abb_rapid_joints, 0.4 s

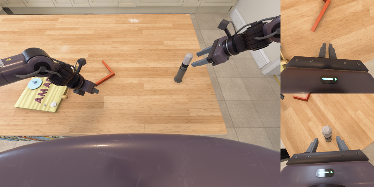R joints 91 76 -93 105 -54 18 64, 524 -260 195, 30 53 -79, 87 -49 0, 62. L joints 83 71 -103 118 -54 -10 -70, 430 229 67, 21 -25 -95, -41 -90 15, 10. Torso joints 696. Base. Head 0 62. Camera 119 -1 628, 47 0 -88, 0 -100 0
T_ROB_R: MoveAbsJ [90.7,75.7,-93.1,104.6,-54.4,18.1,63.9], vmax, fine, tool0;
T_ROB_R: g_MoveTo 62.3;
T_ROB_L: MoveAbsJ [82.5,71.0,-102.6,118.4,-54.4,-9.6,-70.4], vmax, fine, tool0;
T_ROB_L: g_MoveTo 9.6;
Set_torso [696.3];
Set_base [0.0,0.0,0.0];
Set_head [-0.1,62.0];

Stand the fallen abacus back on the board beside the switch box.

T_ROB_R: MoveAbsJ [92.2,75.6,-95.2,104.6,-53.6,18.2,64.0], vmax, fine, tool0;
T_ROB_L: MoveAbsJ [86.1,72.5,-103.3,107.9,-65.0,-3.9,-71.1], vmax, fine, tool0;
T_ROB_L: g_MoveTo 9.8;
Set_torso [698.3];
Set_base [-0.1,-0.1,0.0];
Set_head [0.0,61.9];
